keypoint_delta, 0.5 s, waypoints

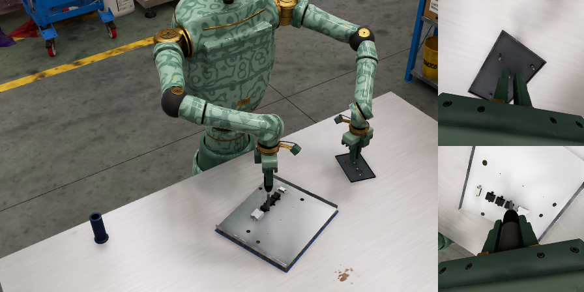R 95 1212 1278, 1 100 1, 0 1 -100, 29. L 429 1345 1515, 0 100 0, 83 0 56, 10. Base. Camera 1380, -4 64 77, 100 5 0

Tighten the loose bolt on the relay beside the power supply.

R500507501499500471499500529 L500500500 B500500500
